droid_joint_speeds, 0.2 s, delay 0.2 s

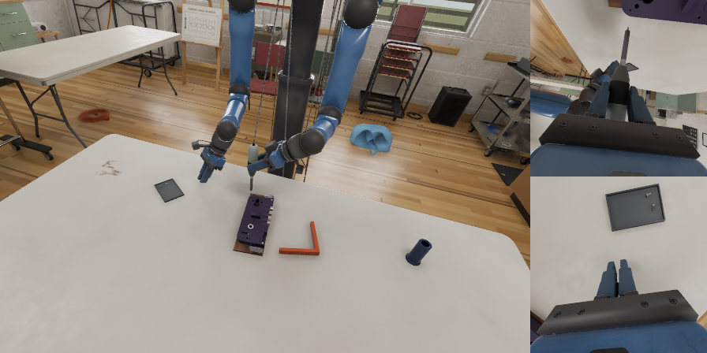R joints -14 -4 98 -24 -77 -129, 478 -210 50, 35 -32 -88, -59 -81 6, 9. L joints -6 9 97 52 -96 -73, 489 1 194, 0 -78 -62, 100 1 -1, 34. Torso joints 727. Base. Camera 1161 206 724, -75 -18 -64, -30 95 8

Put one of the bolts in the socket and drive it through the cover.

[0.61, 0.33, -0.26, 0.57, -0.39, -0.38, 0.90, -0.01, -0.02, -0.08, -0.01, 0.06, -0.07, 0.74, 0.000, 0.000, 0.000, 0.00]
